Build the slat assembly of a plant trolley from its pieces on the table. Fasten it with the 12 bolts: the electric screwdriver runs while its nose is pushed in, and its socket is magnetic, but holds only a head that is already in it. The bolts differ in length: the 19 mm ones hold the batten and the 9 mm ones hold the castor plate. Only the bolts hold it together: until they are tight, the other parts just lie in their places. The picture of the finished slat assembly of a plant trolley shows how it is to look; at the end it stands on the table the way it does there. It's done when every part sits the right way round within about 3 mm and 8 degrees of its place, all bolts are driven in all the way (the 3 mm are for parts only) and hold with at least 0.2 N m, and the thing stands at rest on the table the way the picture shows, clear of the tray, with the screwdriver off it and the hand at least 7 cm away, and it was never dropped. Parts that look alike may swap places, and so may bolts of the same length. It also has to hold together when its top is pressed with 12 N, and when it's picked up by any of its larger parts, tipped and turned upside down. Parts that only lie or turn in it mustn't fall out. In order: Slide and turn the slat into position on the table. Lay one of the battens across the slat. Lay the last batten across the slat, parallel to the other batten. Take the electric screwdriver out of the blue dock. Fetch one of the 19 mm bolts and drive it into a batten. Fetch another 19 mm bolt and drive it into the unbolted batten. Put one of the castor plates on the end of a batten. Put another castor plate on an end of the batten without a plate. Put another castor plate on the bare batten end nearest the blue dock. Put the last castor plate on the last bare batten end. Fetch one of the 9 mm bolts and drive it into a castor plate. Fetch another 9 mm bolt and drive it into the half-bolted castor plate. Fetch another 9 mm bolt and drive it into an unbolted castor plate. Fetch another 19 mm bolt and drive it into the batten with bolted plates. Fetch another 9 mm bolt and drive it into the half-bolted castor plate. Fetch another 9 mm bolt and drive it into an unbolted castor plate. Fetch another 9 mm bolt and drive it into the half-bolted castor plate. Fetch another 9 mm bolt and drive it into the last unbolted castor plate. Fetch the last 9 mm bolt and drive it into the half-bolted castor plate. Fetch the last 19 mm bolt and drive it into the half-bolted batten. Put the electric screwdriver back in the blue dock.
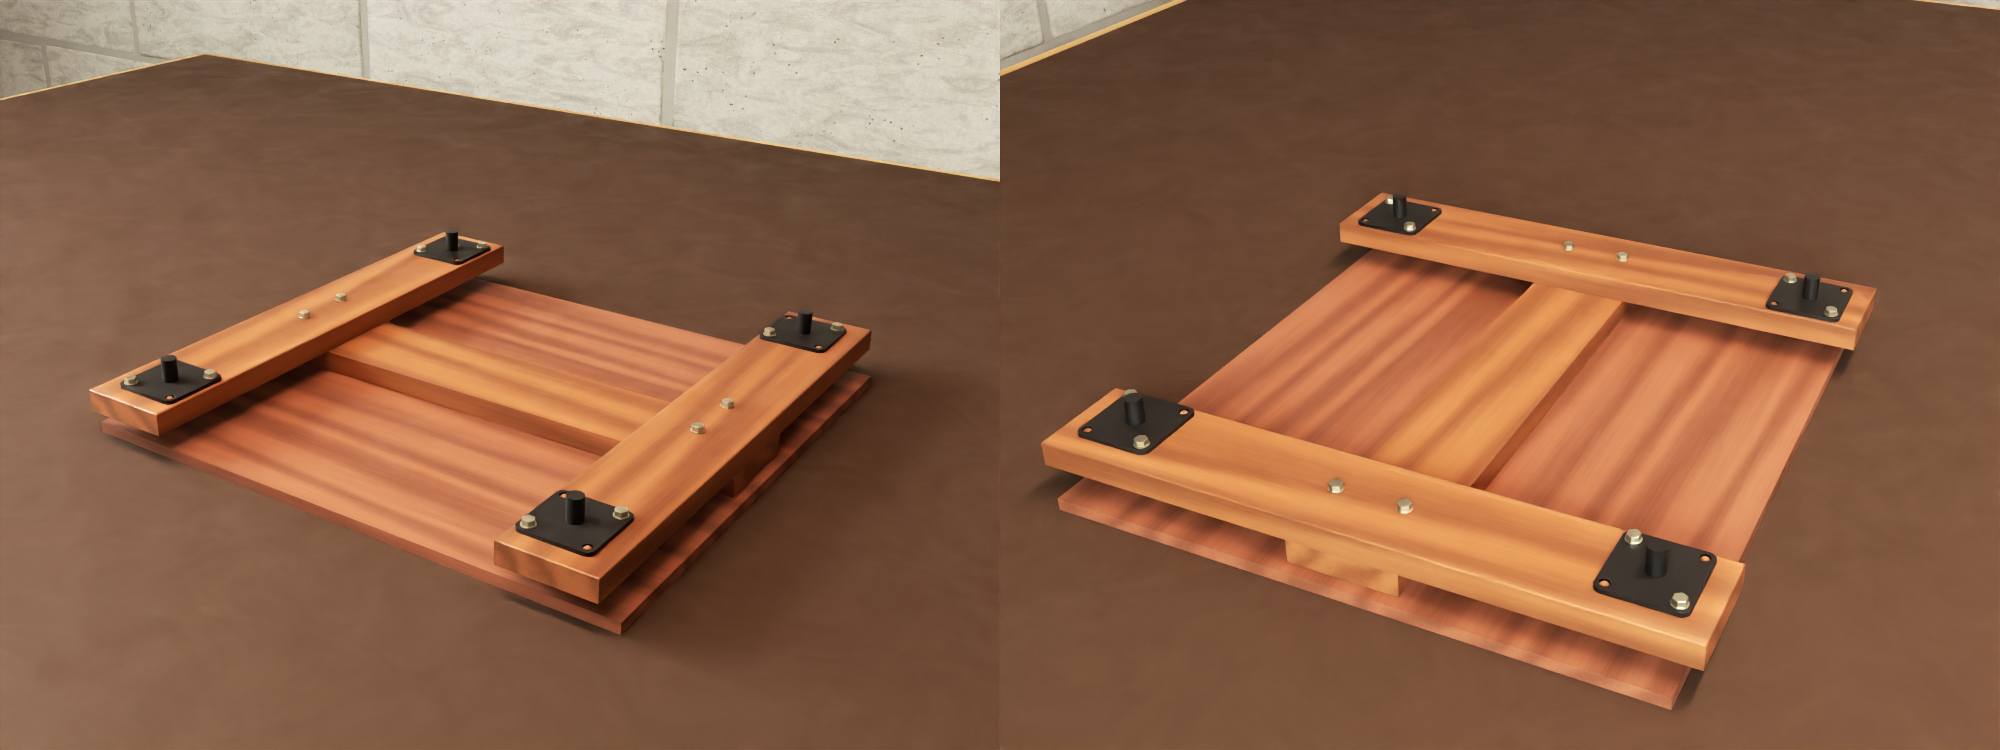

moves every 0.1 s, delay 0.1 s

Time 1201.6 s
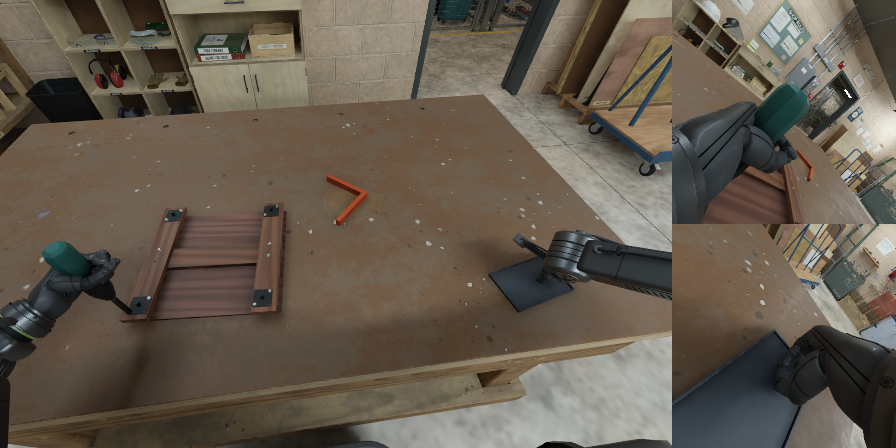C549 R617649338500600500585500553000t515533590i516546591m505537558r492534552l482534547e623562269 L412603322593502536536506407000t512463597i518477595m506467565r492468564l481469562e410620218

Li503517484
Rt500501500
hold
hold
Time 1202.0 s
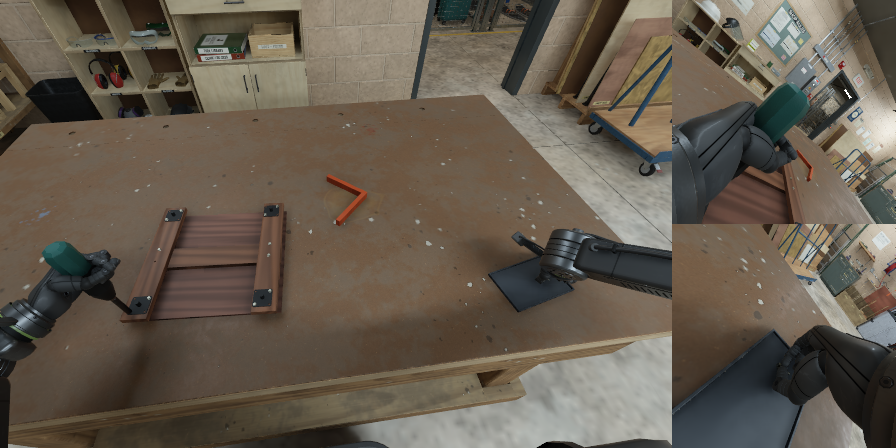C549 R617649338500600500586500550000t515533590i516545591m505537558r492534552l482534547e623562269 L413603322593502536536506407000t512463597i518477595m506467565r492468564l481469562e410620218

hold
hold
R498499499500502499500
R497499499500504499500
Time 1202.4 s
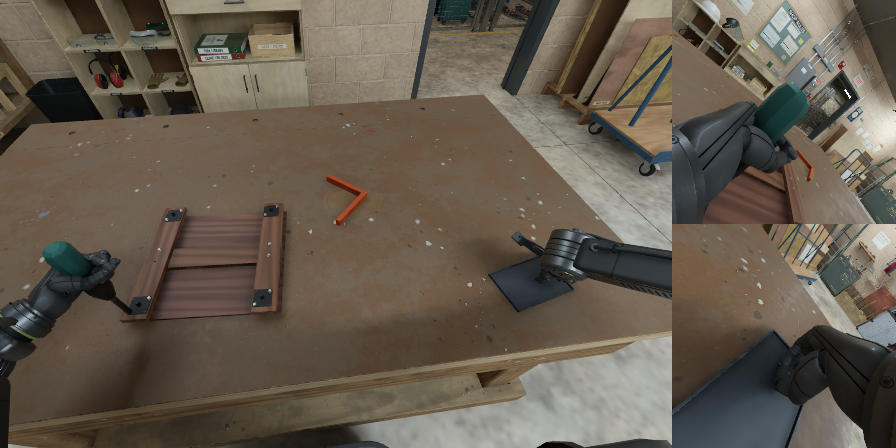C549 R617649338500600500586500550000t515533590i516546591m505537558r492534552l482534547e623562269 L413603322593502536536506407000t512463597i518477594m506467565r492468564l481469562e410620218

R497499499500506500500i500499500 Li503517485
R497499499500507500500
R497499499500507500500
R497499499500507500500 Li504519482
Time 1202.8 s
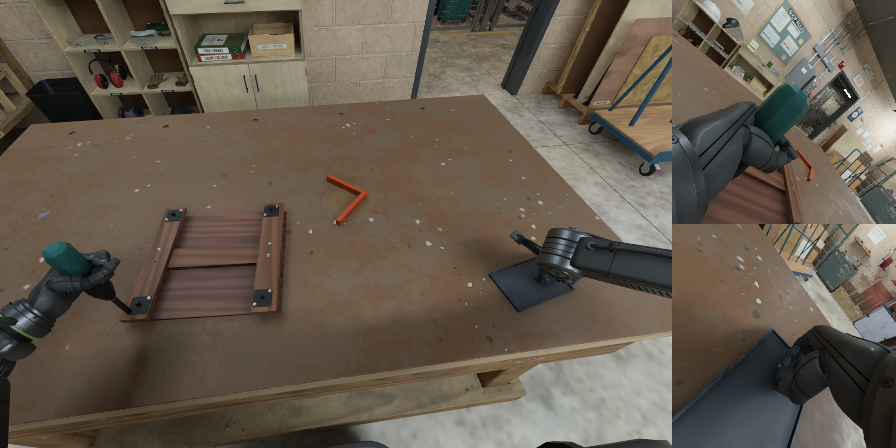C549 R616649338500600500589500546000t515533590i516546591m505537558r492534552l482534547e622562270 L412603322593502536536506407000t512463597i518476595m506467565r492468564l481469562e410620218

R497499499499507500500
R497499499500507500500
R497499500500506500500
R497499500500506499500 Li504518483
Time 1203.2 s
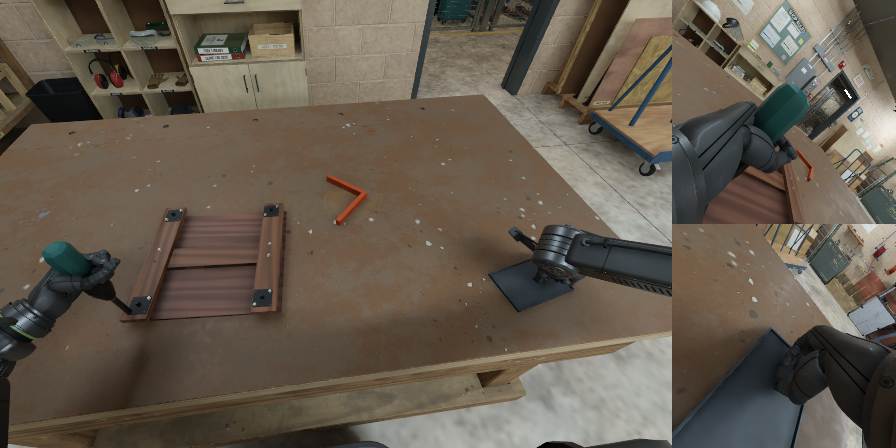C549 R616649338500600500592500539000t515533590i516545591m505537558r492534552l482534547e622563272 L413603322593502536536506407000t512463597i518477595m506467565r492468564l481469562e410620218

R497499500500507499500
R496499499500507500500
R497500499500507500500
R497500499500507500500e497499507
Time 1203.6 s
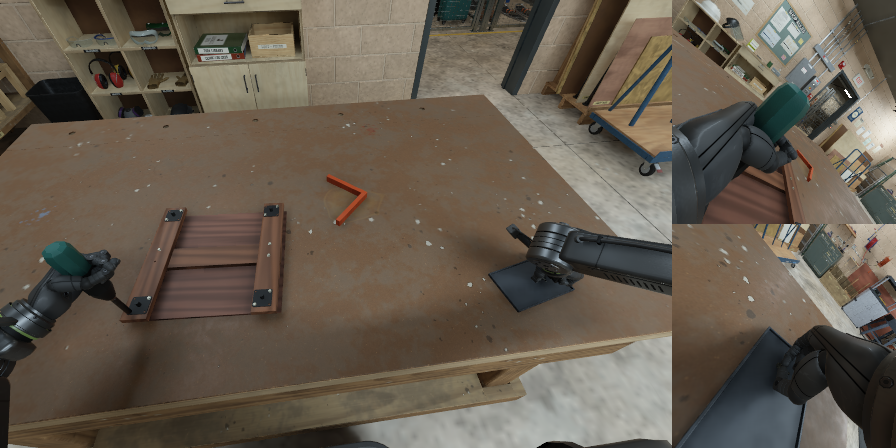C549 R615649338500600500595500532000t515533590i516545591m505537558r492534552l482534547e621563273 L413603322593502536536506407000t512463597i518477595m506467565r492468564l481469562e410620218

R497500499500507500500
R497500500500507500500 Li503517484
R497499500500507500500
R497499499499506499500
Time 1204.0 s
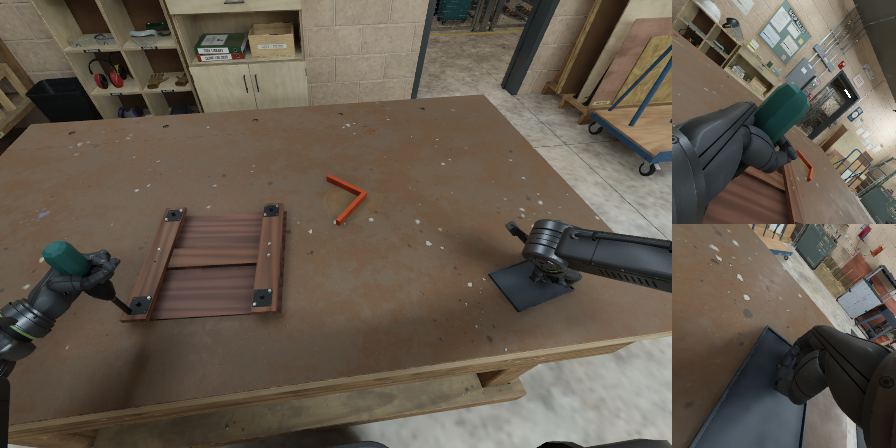C549 R614649338500600500597500525000t515533590i516545591m505537558r492534552l482534547e620563275 L413603322593502536536506407000t512463597i518477595m506467565r492468564l481469562e410620218

R496499499500506500500
R496499499500506500500
R496499499500507500500
R497499500500507500500
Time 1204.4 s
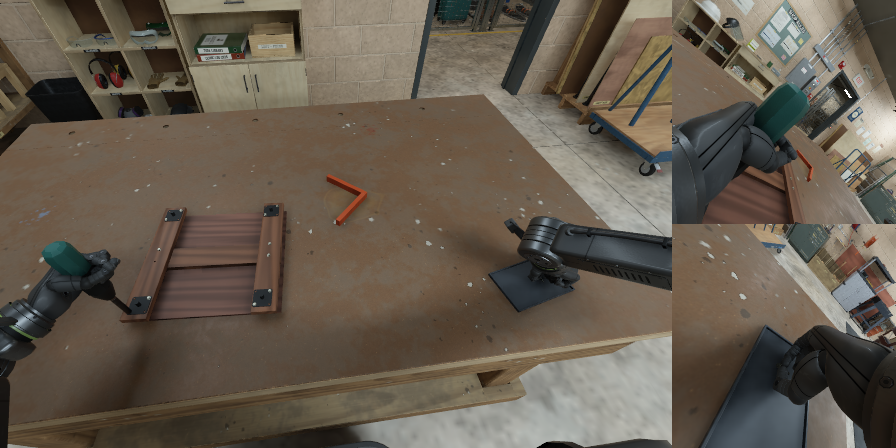C549 R614649337500600500598500518000t515533590i516545591m505537558r492534552l482534547e619564276 L413603322593502536536506407000t512463597i518477594m506467565r492468564l481469562e410620218

R497499500500507500500
R498500499500507499500
R497500499500507499500
R496500499500507500500e496497508
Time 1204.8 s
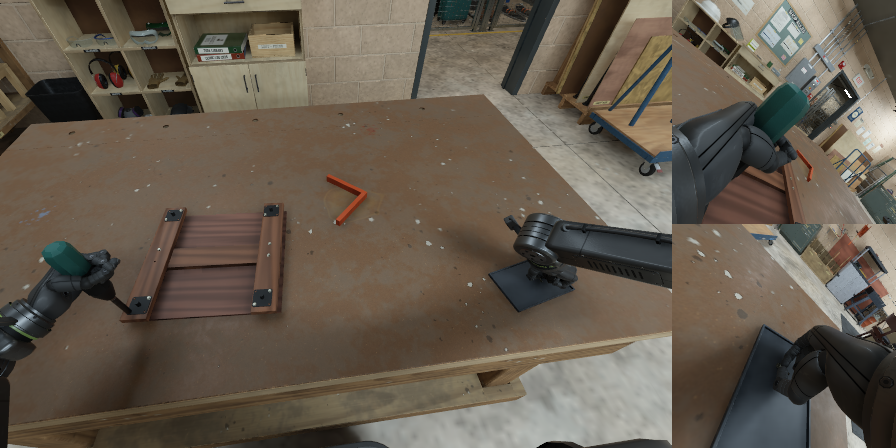C549 R613649337500600500599500510000t515533590i516545591m505537558r492534552l482534547e619564278 L413603322593502536536506407000t512463597i518478594m506467565r492468564l481469562e410620218

R496499499500507500500
R497499500500507500500e495493510 Li503516485
R497499500500507500500
R497499500500507500500e495493511
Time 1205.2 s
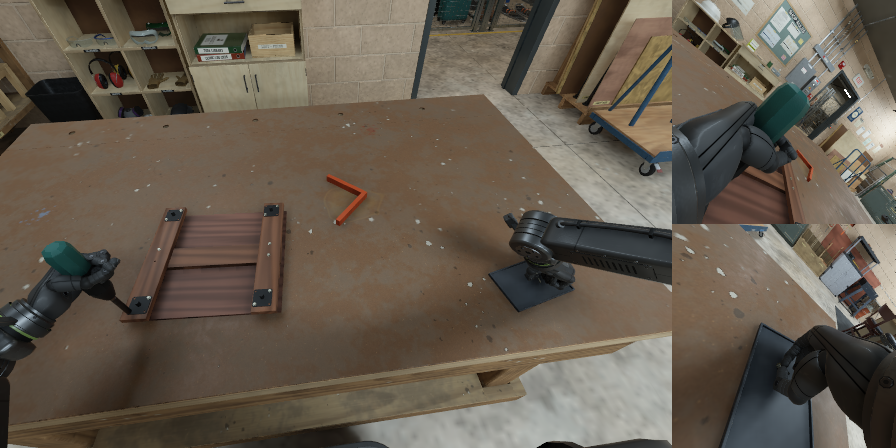C549 R612649337500600500600500503000t515533590i516545591m505537558r492534552l482534547e617563280 L413603322593502536536506407000t512463597i518478594m506467565r492468564l481469562e410620218

R497499500499506500500 Le502504501
R497499499499507500500
R497499499499507499500
R497499499500507499500e494495509
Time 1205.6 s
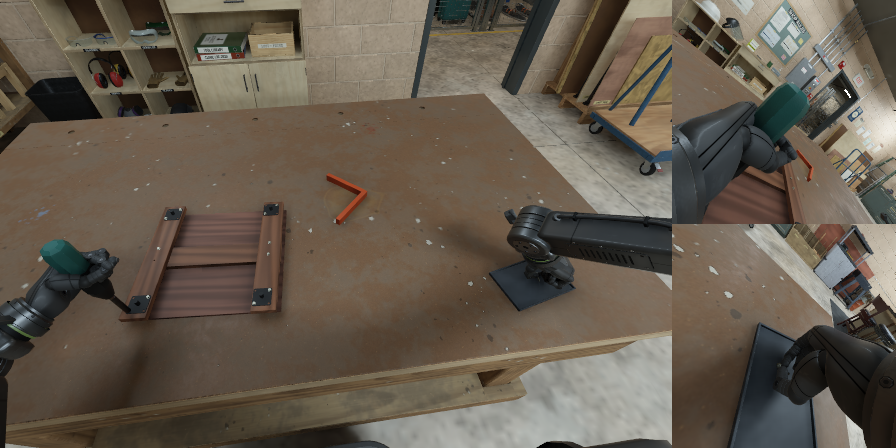C549 R612648337500600500600500496000t515533590i516545591m505537558r492534552l482534547e616560283 L413602322593502536536506407000t512463597i518478594m506467565r492468564l481469562e410620218

R497499500500507499500
R497499500500507500500
R497500500500506500500e495496508
R497499499500506500500 Li503516486
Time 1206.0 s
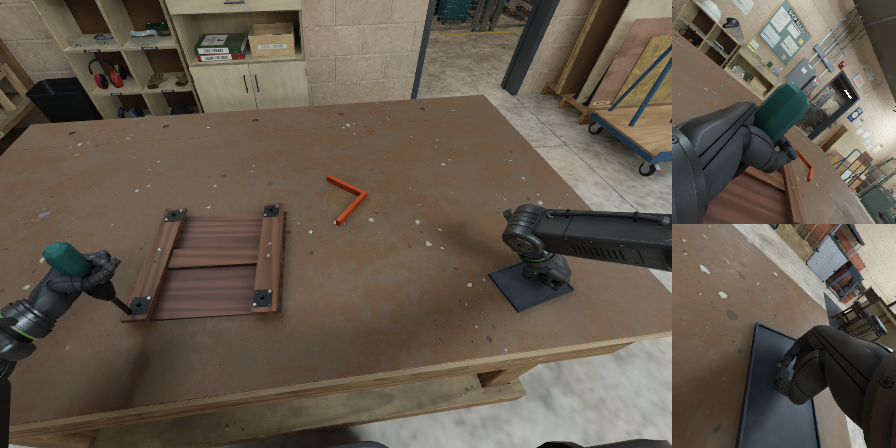C549 R611649337500600500599500488000t515533590i516545591m505537558r492534552l482534547e614560286 L412603322593502536536506407000t512463597i518478594m506467565r492468564l481469562e410620218

hold
Rt500499500i500501500
Li504518483
Rt500498500i500502500 L499503499
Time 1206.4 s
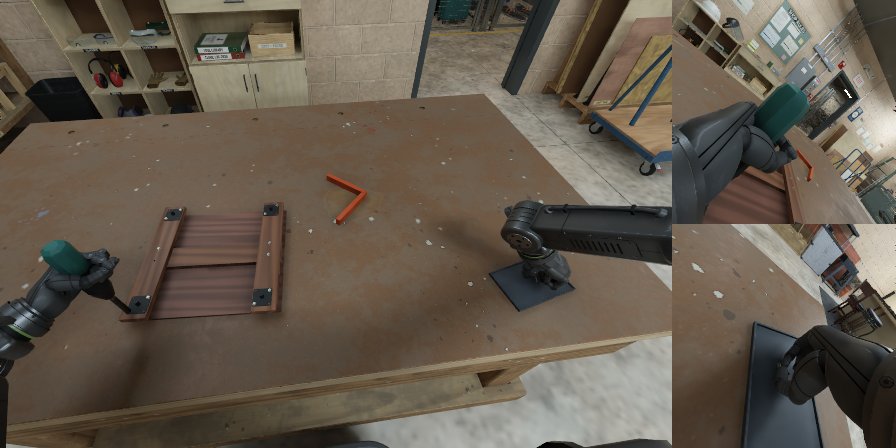C549 R611648337500600500599500483000t515533590i516546591m505537558r492534552l482534547e613559287 L413602322593502536536506407000t512463597i518477595m506467565r492468564l481469562e410620217

Rt500497500i499503500
Rt500496500i499504500m500500502r500500502l500500501
Ri499504501 Li503517484
hold
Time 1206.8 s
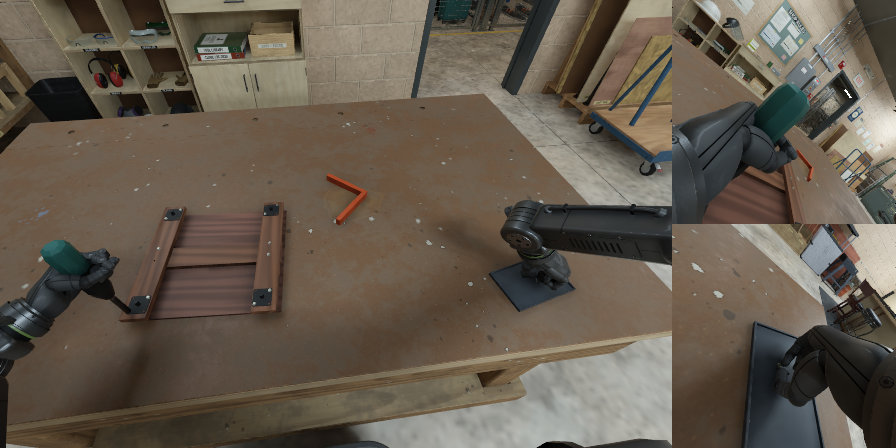C549 R611648337500600500598500483000t515530590i515549591m505537559r492534552l482534547e613559287 L413602322593502536536505407000t512463597i518477595m506467565r492468564l481469562e410620217

Rt500498501m500500502r500500502l500499502
hold
hold
Ri500501500
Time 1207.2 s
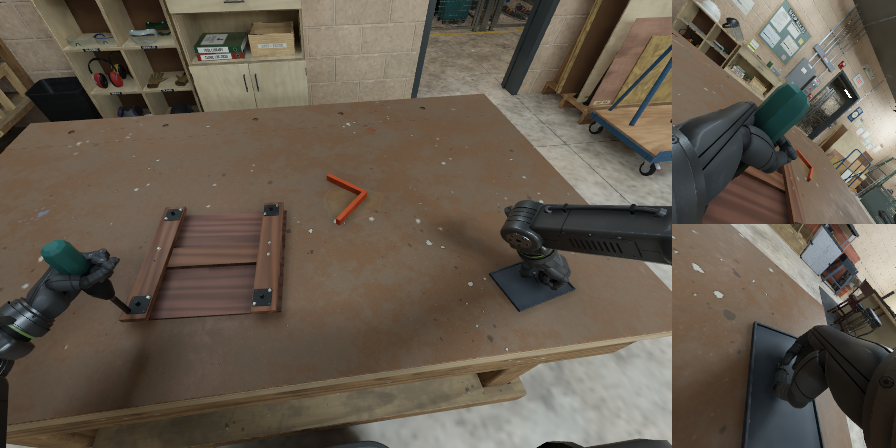C549 R611648337500600500598500483003t515528591i515551591m505536561r492534555l482533549e613559287 L413602322593502536536506407000t512463597i518477594m506467565r492468564l481469562e410620217

R499495499e500494501
R499489499501500501500e501489499
R500487498503500503500 L498504499e503501501
R500489496505501506500e511490485
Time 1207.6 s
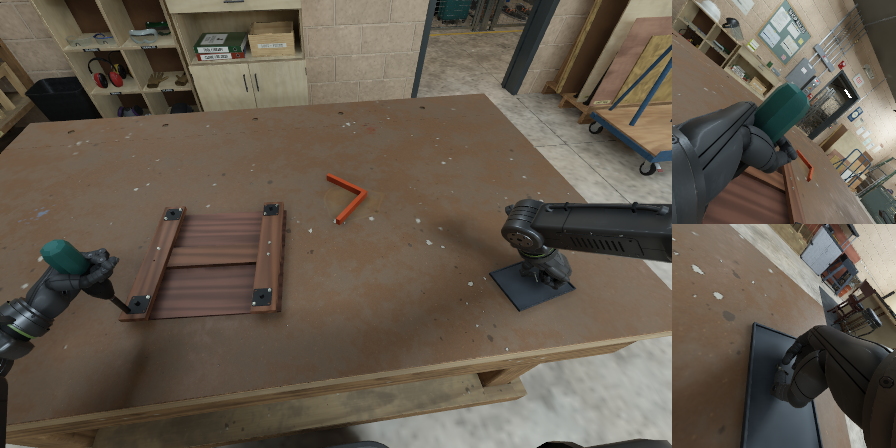C549 R611647337500600500599500483004t514527591i515551591m505537562r492534555l482533550e613557287 L413602322593502536536506407000t512463597i518478594m506467565r492468564l481469562e410620217

R501493494508500511500m500500501 Li503516485
R500493492510500514500
R499494492507500509500
R498493492502500502500
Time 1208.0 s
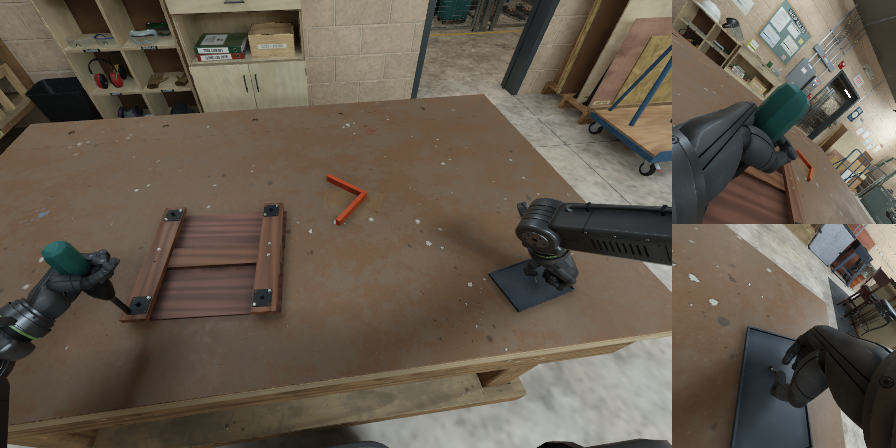C549 R611645336490599507598511483004t514527591i515552591m505536562r492534555l482533550e618556281 L412603322593502536536506407000t512463597i518478594m506467565r492468564l481469562e410620217

R497494493496500494500
R496495494492500490500e490493518
R496496495492500489500e486489524 Le502503501
R496496497493500491500e485486524 Li503516486
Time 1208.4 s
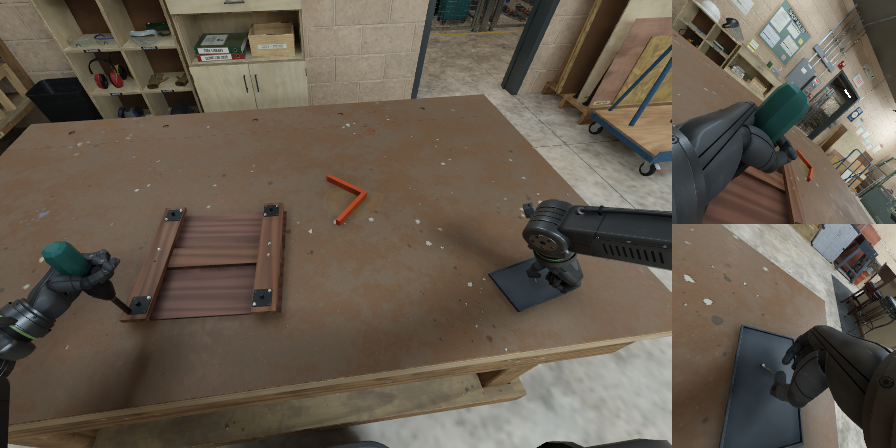C549 R610644334492599506598509483004t514527591i515552591m505536563r492534555l482533550e618555280 L412603322593502536536506407000t512463597i518478594m506467565r492468564l481469562e410620218

R498496498 Le501504501
R499496498497500496500e493493509
Li504518483e501504501
hold
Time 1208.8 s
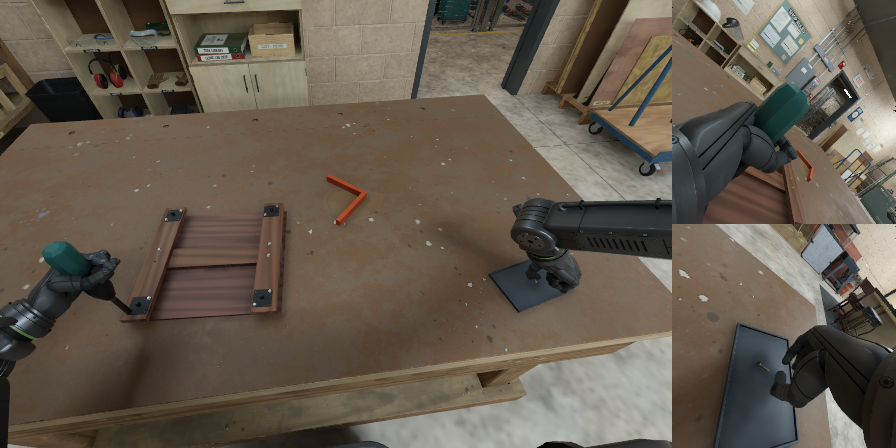C549 R610642333499600500598501483004t514527591i515552591m505536563r492534555l482533550e615552285 L413603322593502536536505407000t512463597i518477595m506467565r492468564l481469562e410620217

L498503500
Li504517484
Li503517484
hold
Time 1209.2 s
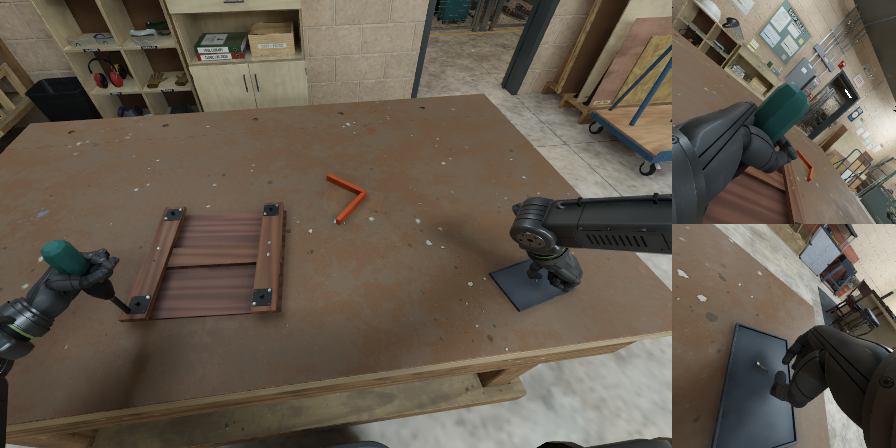C549 R610642333500600500598500483004t514527591i515552591m505536563r492534555l482533550e614550286 L413602322593502536536505407000t512463597i518477595m506467565r492468564l481469562e410620217

Li503517485
hold
Li504517484
Li504518482
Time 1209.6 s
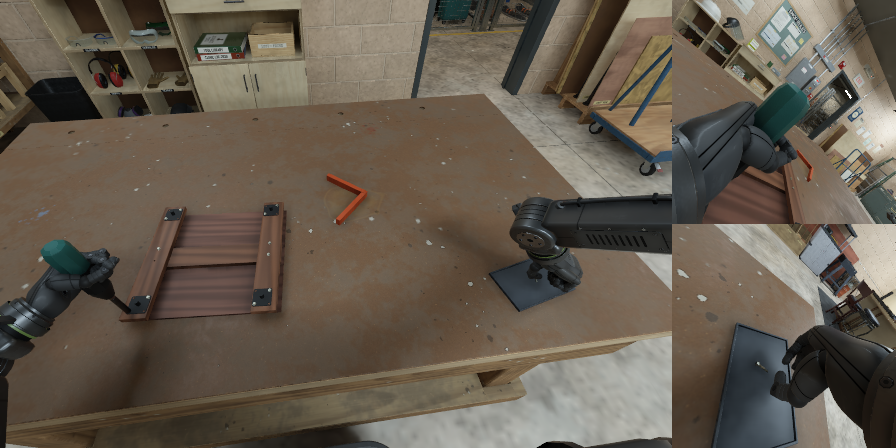C549 R610642333500600500599500483004t514527591i515552591m505536563r492534555l482533550e614550286 L413602322593502536536505407000t512463597i518476595m506467565r492468564l481469562e410620217

hold
Li503517485
Li503515487
Li503516486
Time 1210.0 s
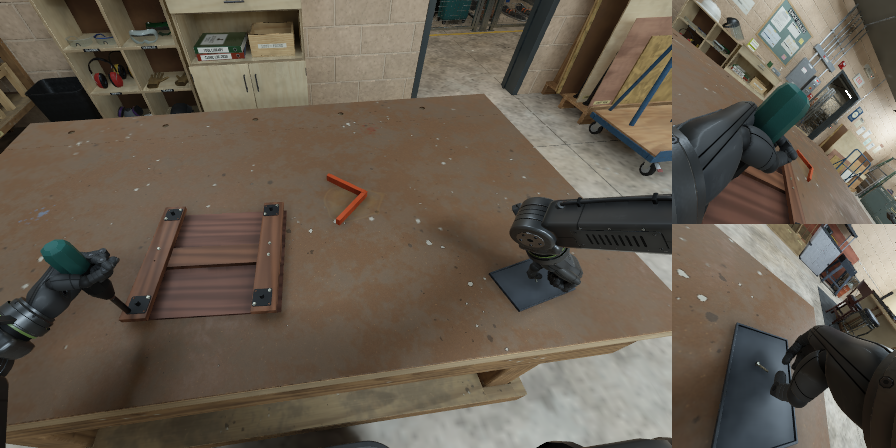C549 R610642333500600500599500483004t514527591i515552591m505536563r492534555l482533550e614550286 L413602322593502536536505407000t512463597i518478594m506467565r492468564l481469562e410620217

L499504499i504518483
hold
hold
hold
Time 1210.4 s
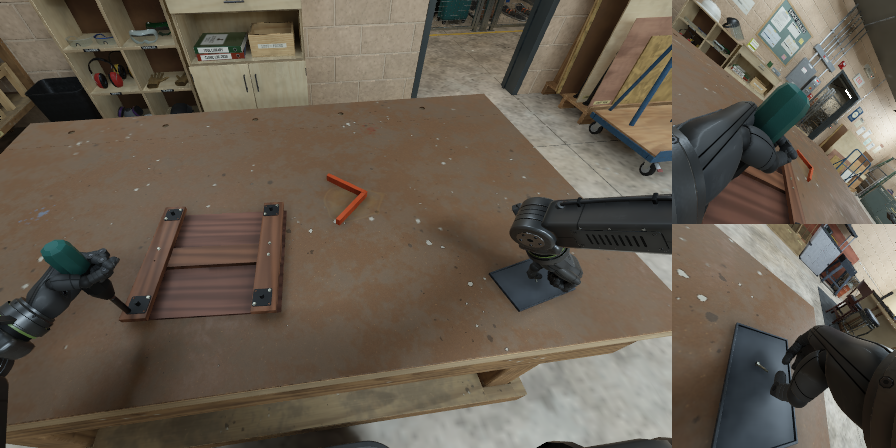C549 R610642333500600500599500483004t514527591i515552591m505536563r492534555l482533550e614550286 L413602322593502536536505407000t512463597i518477595m506467565r492468564l481469562e410620217

Li503517484
hold
hold
hold
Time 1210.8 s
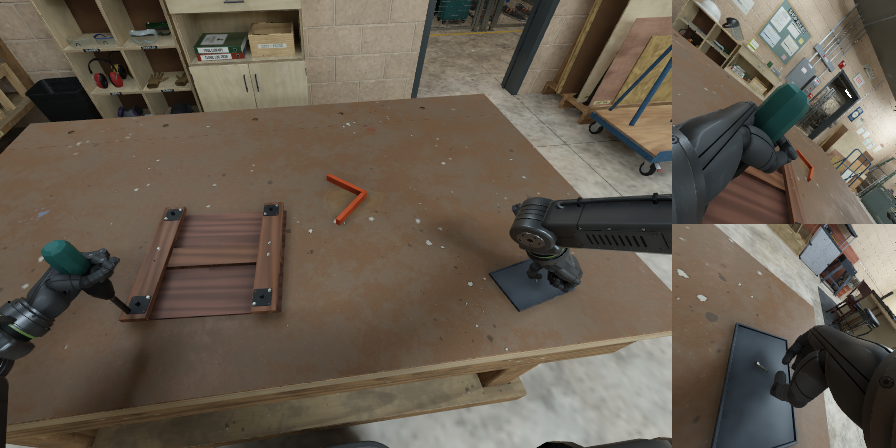C549 R610642333500600500599500483004t514527591i515552591m505536563r492534555l482533550e614550286 L413602322593502536536505407000t512463597i518477595m506467565r492468564l481469562e410620217

hold
hold
hold
hold
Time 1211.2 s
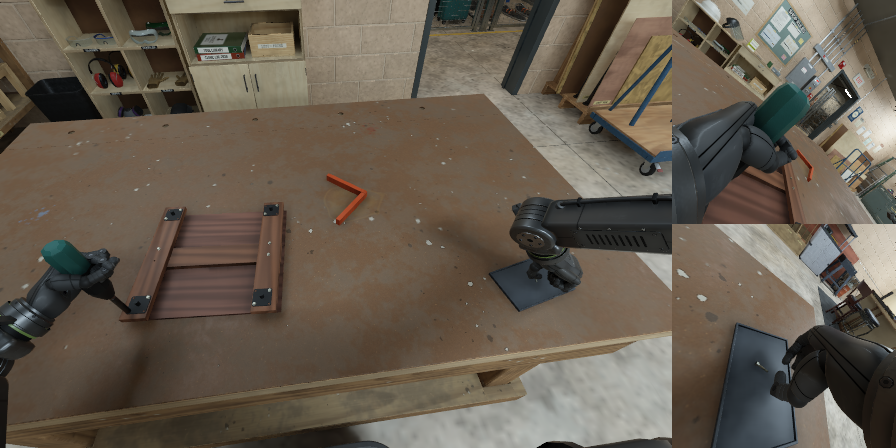C549 R610642333500600500599500483004t514527591i515552591m505536563r492534555l482533550e614550286 L413602322593502536536505407000t512463597i518477594m506467565r492468564l481469562e410620217

hold
Li503516485
hold
hold
